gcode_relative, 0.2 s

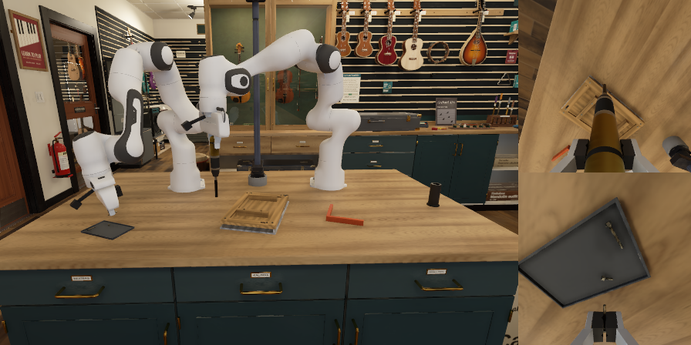R 484 -534 57, -6 15 -99, -80 -60 -5, 3. L 471 -154 295, 0 -2 -100, -89 -45 1, 31. Camera 1476 -18 463, -97 2 -26, 2 100 -1

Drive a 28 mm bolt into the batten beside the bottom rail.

T1 G91 G1 X-9.9 Y40.0 Z17.4 A10.2 B4.6 C-1.9 S0.0
T2 G91 G1 X-27.9 Y-22.9 Z25.2 A-0.1 B0.0 C-0.8 S0.0
